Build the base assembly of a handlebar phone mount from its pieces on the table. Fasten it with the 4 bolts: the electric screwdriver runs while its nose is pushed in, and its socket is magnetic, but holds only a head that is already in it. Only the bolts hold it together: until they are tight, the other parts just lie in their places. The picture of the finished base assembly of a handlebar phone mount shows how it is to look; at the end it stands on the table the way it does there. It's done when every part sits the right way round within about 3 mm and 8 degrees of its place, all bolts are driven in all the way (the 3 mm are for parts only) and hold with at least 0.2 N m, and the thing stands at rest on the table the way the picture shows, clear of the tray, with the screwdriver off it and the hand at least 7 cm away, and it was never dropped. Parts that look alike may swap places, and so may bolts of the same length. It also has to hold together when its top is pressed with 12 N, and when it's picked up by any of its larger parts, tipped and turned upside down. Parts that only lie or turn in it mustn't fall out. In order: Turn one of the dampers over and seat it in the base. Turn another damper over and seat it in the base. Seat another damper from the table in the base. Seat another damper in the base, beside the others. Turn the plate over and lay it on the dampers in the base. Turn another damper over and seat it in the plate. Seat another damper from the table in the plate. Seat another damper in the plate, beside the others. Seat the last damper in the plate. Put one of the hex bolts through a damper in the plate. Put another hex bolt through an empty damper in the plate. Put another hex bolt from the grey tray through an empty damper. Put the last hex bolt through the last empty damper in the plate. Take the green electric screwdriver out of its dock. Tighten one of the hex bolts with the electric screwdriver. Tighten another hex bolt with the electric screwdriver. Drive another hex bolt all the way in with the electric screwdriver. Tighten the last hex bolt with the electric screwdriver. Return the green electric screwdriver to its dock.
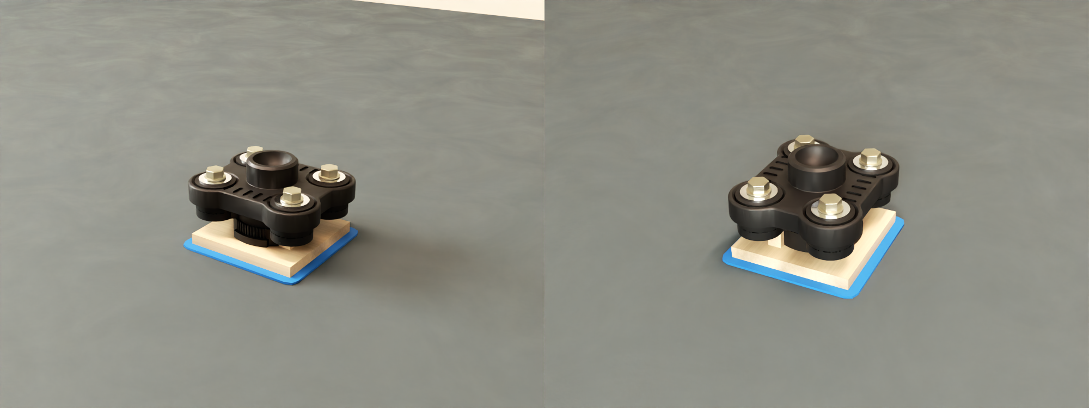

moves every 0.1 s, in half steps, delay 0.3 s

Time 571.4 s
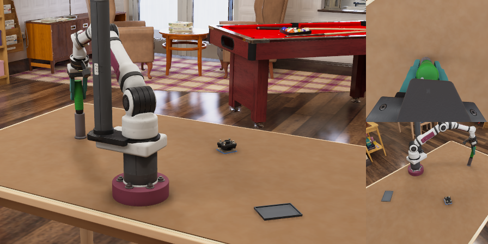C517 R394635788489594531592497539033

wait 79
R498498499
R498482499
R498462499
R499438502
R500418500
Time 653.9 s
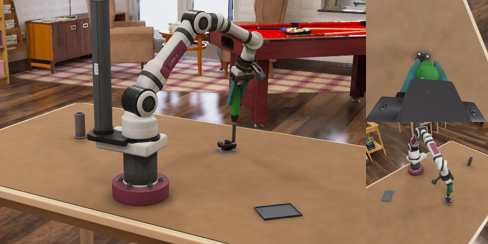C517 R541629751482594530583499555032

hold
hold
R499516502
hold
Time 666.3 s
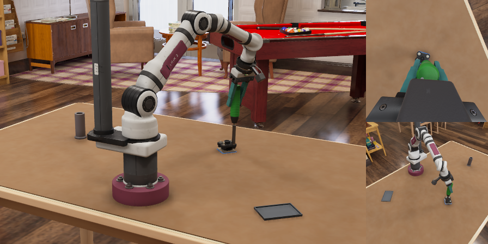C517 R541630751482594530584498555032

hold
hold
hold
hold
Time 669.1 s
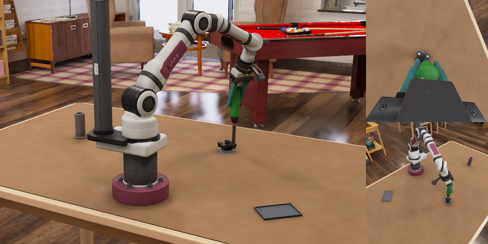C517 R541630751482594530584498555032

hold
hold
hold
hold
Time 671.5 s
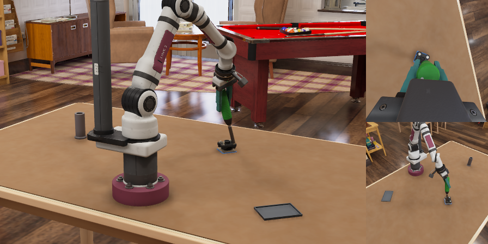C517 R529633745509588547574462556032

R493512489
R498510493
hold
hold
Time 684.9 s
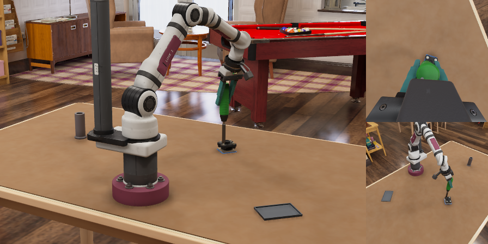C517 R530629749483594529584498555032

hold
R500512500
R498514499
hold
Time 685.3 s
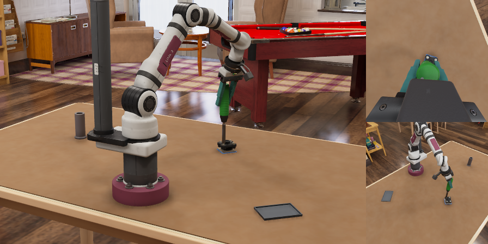C517 R531629749483594529584499555032

hold
hold
R500514500
hold
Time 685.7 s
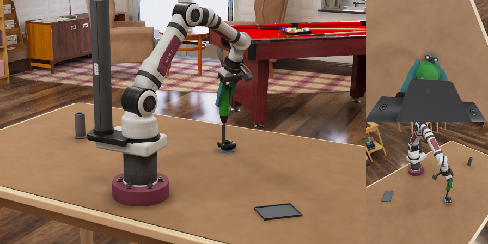C517 R530629749483594529584498555032

hold
R498514499
hold
R500514500
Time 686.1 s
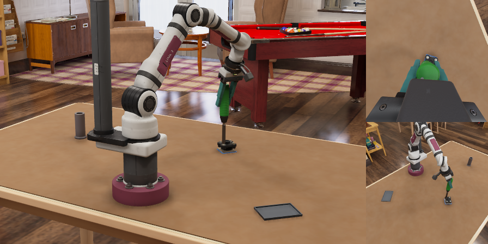C517 R531630749483594529584499555032

R500516500
hold
hold
hold
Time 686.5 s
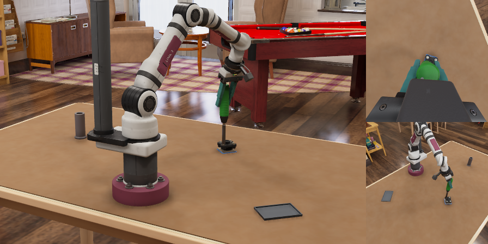C517 R531630749483594529584499555032

hold
hold
hold
hold
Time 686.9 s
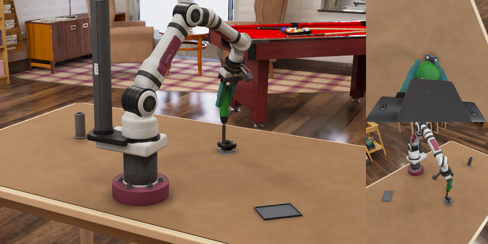C517 R531630749483594529584499555032

R498516499
hold
hold
hold
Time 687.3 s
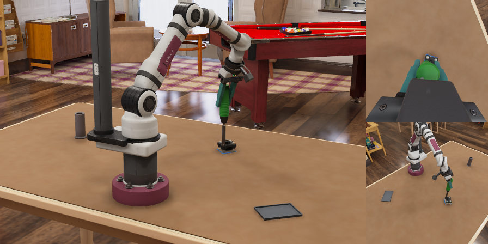C517 R531630749483594529584499555032

hold
R500516500
hold
hold
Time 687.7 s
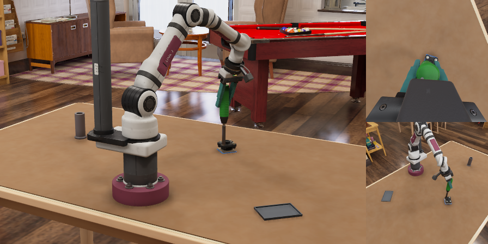C517 R530630749483594529584498555032

hold
hold
hold
hold
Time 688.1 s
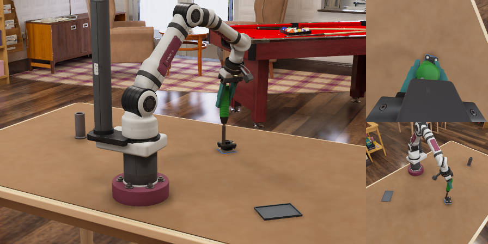C517 R531630749483594529584499555032

R498516499
hold
hold
R499514502
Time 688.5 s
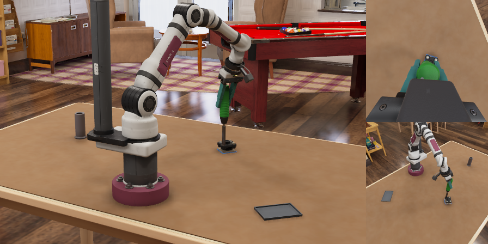C517 R531631749483594529583498555032

hold
hold
hold
hold
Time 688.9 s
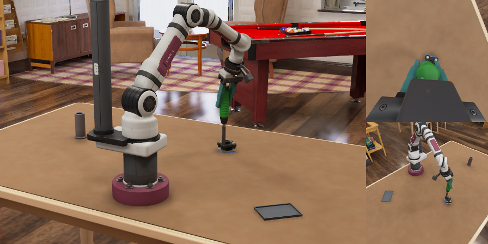C517 R531631749483594528584499555032

hold
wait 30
R498514499
hold
hold
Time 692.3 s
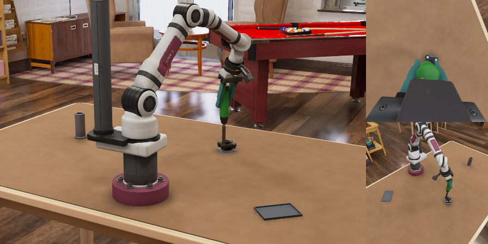C517 R531631749483594528584499555032

hold
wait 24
R492514512489494494500
R481516525479486487500
R476518534473488485500
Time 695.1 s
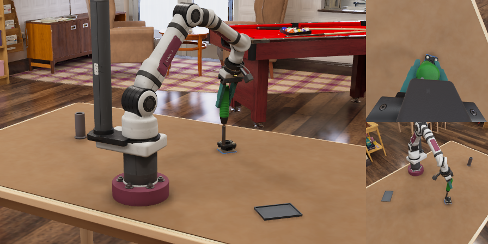C517 R531631749483594529584499555032

R475520538473494485500
R472522539475498486500
R475526538477500486500
R478524535479500487500
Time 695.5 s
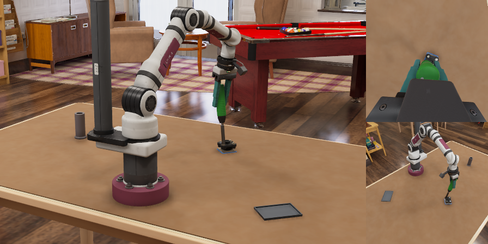C517 R527632754492599510580501560032

R479520531482500490500
R485514520491500495500
R492510510
hold
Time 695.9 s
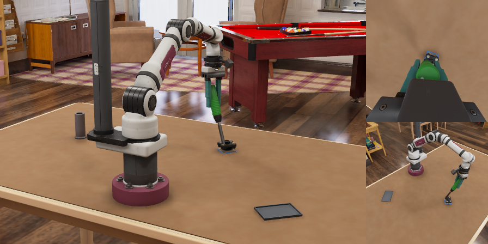C517 R522635762506599488580502560032

hold
hold
hold
hold
hold
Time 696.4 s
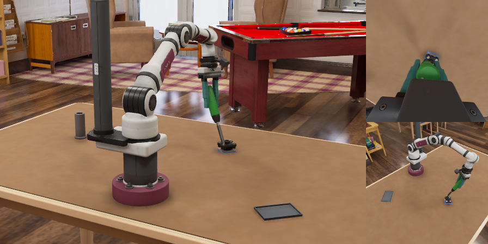C517 R521636764509598484580502560032

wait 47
R499504504
R495500509
R495492509506500506500
R499476504513500511500
R503460497514500509500
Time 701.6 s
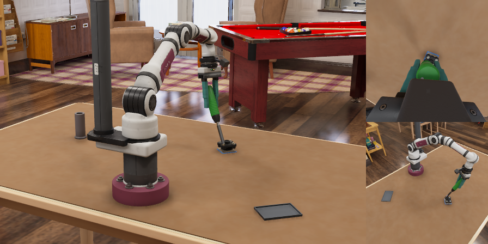C517 R521636764509598484580502560032

R497456497
R487454500502500501500
R469442505502500501500
R449434509504498501500
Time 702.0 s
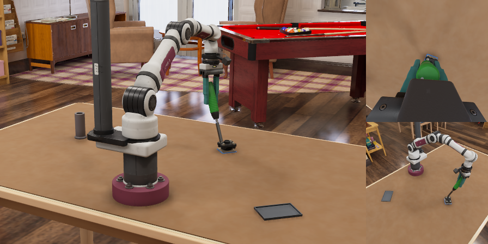C517 R521632764503600492580502560032

R429436512506498502500
R416444513508498502500
R409452514510498503500
R405460515509498505500
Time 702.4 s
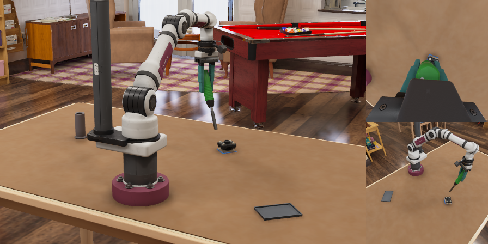C517 R514620765503600495579501561032

R402466516509496505500
R401472518509496505500
R400474518509498505500
R399476520509498505500
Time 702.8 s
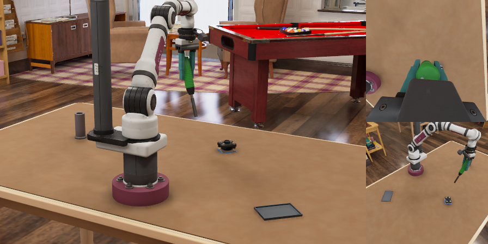C517 R495609768501600501579498562032

R399480520508496507500
R397480519510496508500
R393482518510498508500
R393484518508498507500
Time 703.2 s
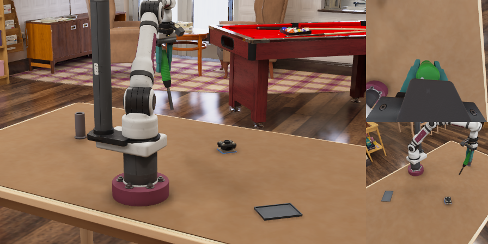C517 R474604772498600508577496563032

R397488519508496507500
R396492521508496507500
R394496520510498509500
R394500520510498509500
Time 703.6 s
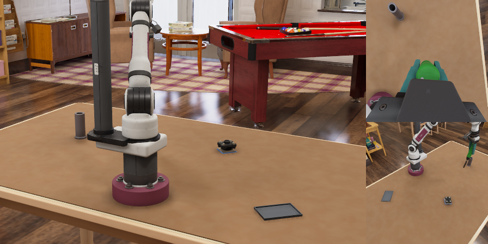C517 R451600776493599515576495565032

R394502520508496509500
R394506520508496509500
R394510520507498511500
R398514521507498511500
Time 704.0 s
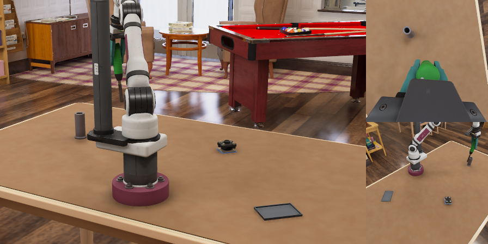C517 R429599780488597521575495566032

R407516520508496509500
R421522516506498508500
R441526512504498506500
R460528508503498505500
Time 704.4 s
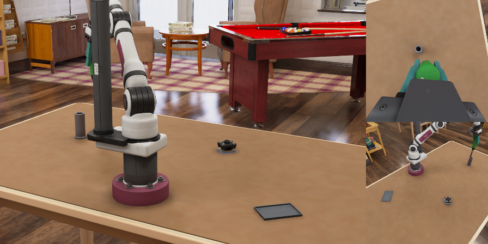C517 R407602784482595525574497567032

R481526506
R494520504
hold
hold
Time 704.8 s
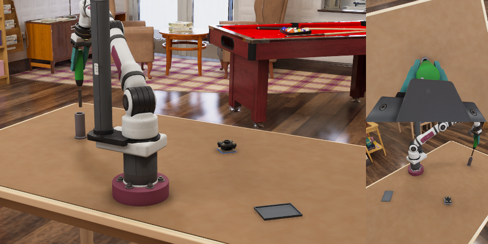C517 R393608786477593527573498568032

hold
hold
hold
hold
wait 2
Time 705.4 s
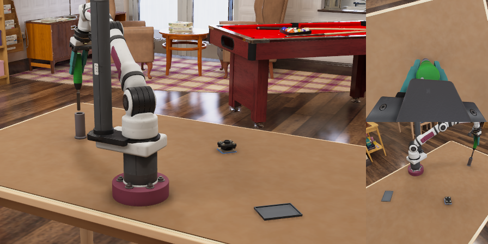C517 R393610787477593527573498568032

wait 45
R500500500
R501504498501500498500
R501510498499500497500
R500518500499500497500
R500530500
R500544500
R502554501
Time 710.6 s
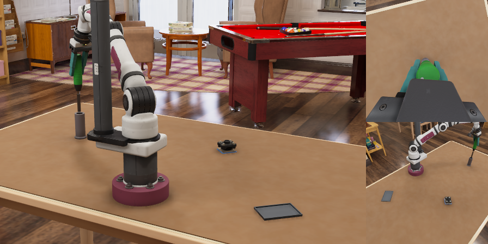C517 R393612787478594527573498568032

R501560498
R501558498
R501546498
R503532499
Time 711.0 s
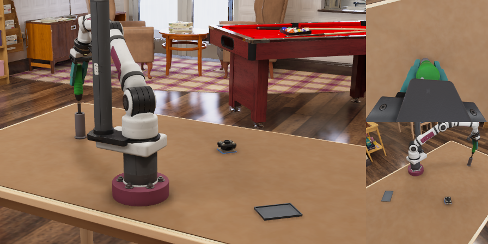C517 R393622787478594527573497569032

R501520498
R501512498
hold
hold
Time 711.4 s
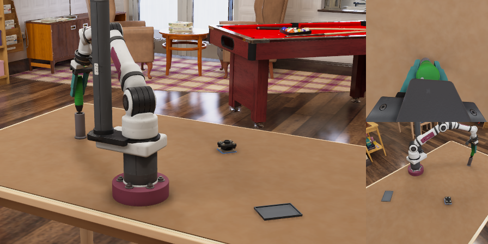C517 R393632787478594527573497569032

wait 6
R500500500
R500502500
R500504500
R500506500
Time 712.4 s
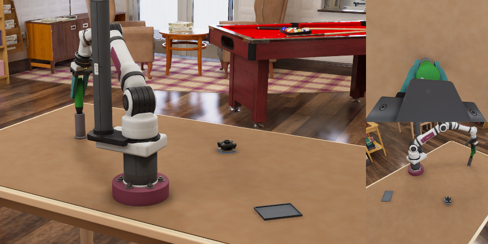C517 R393633786478594527573497568032

R500506500
R500506500
R501506498
R501506498
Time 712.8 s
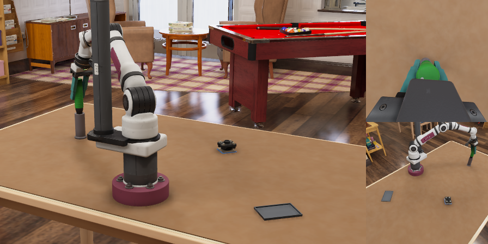C517 R393634787478594527573497568032

hold
hold
hold
hold
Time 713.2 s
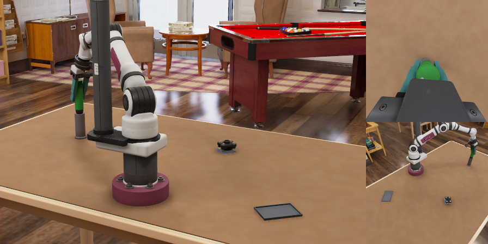C517 R393636787478594527573497568032

hold
hold
hold
hold
R498500499498500499518
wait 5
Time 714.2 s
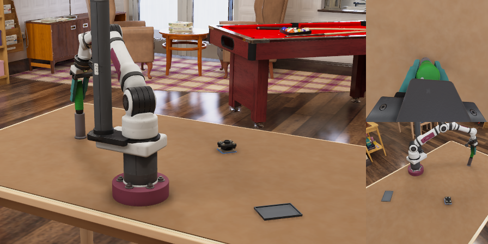C517 R393636786479594526573497568042

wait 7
R500492500
R500482500
R500462500
R497442501
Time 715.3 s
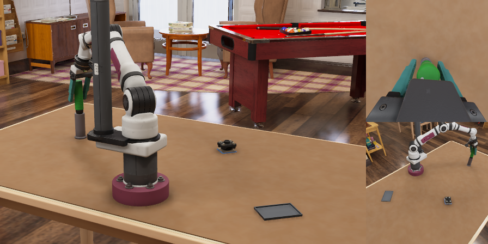C517 R393636787479594526573497568050

R497426501
R498418499
R500430500
R500450500
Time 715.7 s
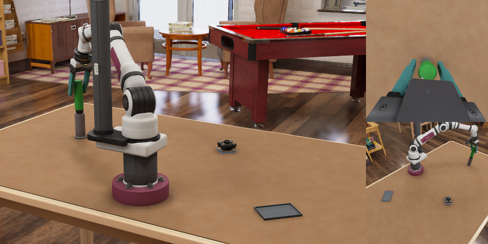C517 R393626787479594526573497568050

R500474500
R500492500
hold
hold
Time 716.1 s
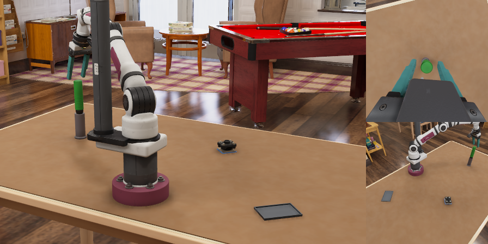C517 R393613787479594526573497568050

hold
hold
hold
hold
